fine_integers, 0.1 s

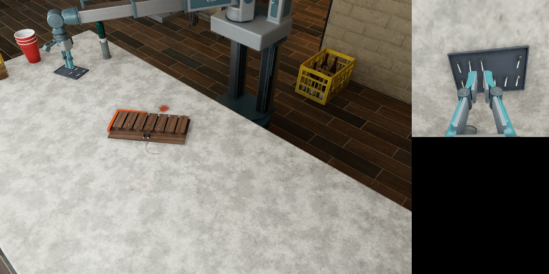R 874 -398 52, 4 6 -100, 25 -97 -5, 10. Base. Camera 1465 1122 936, -52 -51 -68, -70 72 0
87362,-39766,5218,-30631,-3947,-657,1034,0,0,0

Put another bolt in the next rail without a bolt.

87228,-44359,3718,-31171,-3580,800,1034,1,0,0
